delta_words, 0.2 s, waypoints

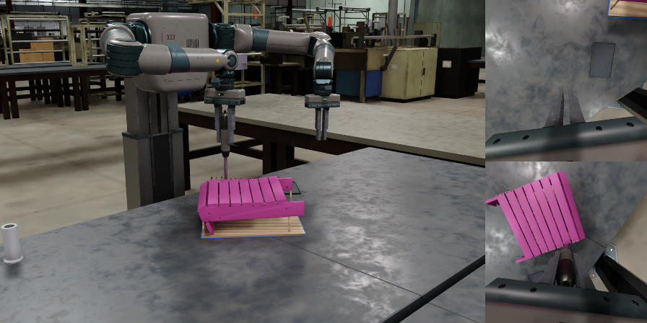R -61 343 1668, -1 100 0, -90 0 43, 30. L 305 402 1975, 0 100 0, -97 0 -24, 12. Base. Camera 582, 0 24 97, 100 1 0

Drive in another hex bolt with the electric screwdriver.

R up 1 away 1 tipaway 0 close 29 L right 0 B500500500
